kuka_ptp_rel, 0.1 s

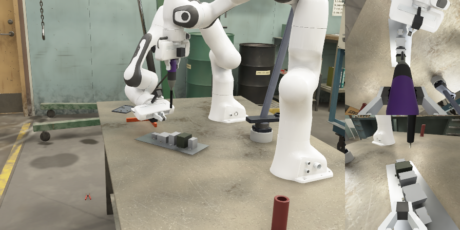R joints 1 29 10 131 66 73 23, 443 -113 852, -41 85 -34, 90 43 -2, 0. L joints 41 -3 6 121 1 62 -1, 418 -32 1102, 1 -1 -100, -75 -66 0, 37. Camera 793 1525 1346, -23 -93 -27, -97 23 1

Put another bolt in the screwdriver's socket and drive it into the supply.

R: PTP_REL {A1 2.60, A2 0.06, A3 0.51, A4 -1.19, A5 -0.01, A6 -4.48, A7 2.51}
R: GRIP(0.4)
L: PTP_REL {A1 -0.64, A2 -0.26, A3 -0.62, A4 2.61, A5 -0.01, A6 -2.36, A7 -1.28}
L: GRIP(0.0)
